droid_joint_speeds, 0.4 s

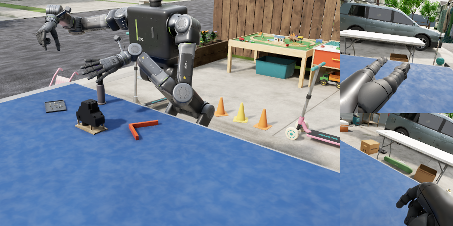R joints 58 70 -37 115 86 -59 30, 477 -248 1054, 9 41 -91, 95 25 21, 47, tips 15 4 124, 15 89 125, 6 43 74, -10 40 66, -21 39 59. L joints 27 19 -53 135 -13 -80 93, 418 -22 952, 43 -63 -65, -90 -35 -26, 49, tips 69 -88 86, 35 -146 93, 6 -157 97, -23 -148 93, -50 -124 81. Torso joints 271. Base. Camera 1397 1328 1423, -69 -62 -38, -66 75 0

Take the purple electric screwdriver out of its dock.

[0.00, 0.00, 0.00, 0.00, 0.00, 0.00, 0.00, 0.51, 0.000, 0.000, 0.000, 0.000, 0.000, 0.000, 0.000, 0.000, 0.000, 0.000, 0.000, 0.000, 0.000, 0.000, 0.000, -0.51, -0.02, -0.12, 0.01, -0.77, 0.65, 0.68, 0.49, 0.000, 0.000, 0.000, 0.000, 0.000, 0.000, 0.000, 0.000, 0.000, 0.000, 0.000, 0.000, 0.000, 0.000, 0.000, 0.000, 0.000, 0.000, 0.000]
